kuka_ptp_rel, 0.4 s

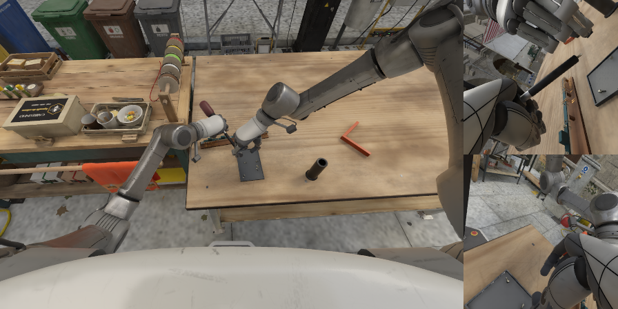R joints 91 42 -129 98 -14 27 73, 490 -55 97, -5 -2 -100, -36 93 0, 16, tips 16 29 122, 17 74 123, 7 48 77, -11 44 69. L joints 15 19 -18 96 -131 44 125, 614 41 75, 52 -14 -84, -37 85 -37, 0, tips 23 -68 113, 22 -45 68, 5 -43 69, -11 -41 63. Torso joints 759. Base. Head 0 58. Camera 125 0 682, 53 0 -85, 0 -100 0

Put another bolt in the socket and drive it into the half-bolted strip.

R: PTP_REL {A1 -2.45, A2 1.45, A3 1.39, A4 2.00, A5 9.21, A6 -15.94, A7 13.45}
R: GRIP(20.7)
R: SET_middle({middle_x -1.0, middle_y -0.2, middle_z 1.3})
R: SET_ring({ring_x 0.0, ring_y 0.4, ring_z 1.0})
L: PTP_REL {A1 2.11, A2 5.55, A3 0.06, A4 8.86, A5 -11.33, A6 -1.04, A7 -5.85}
SET_torso({t1 0.8})
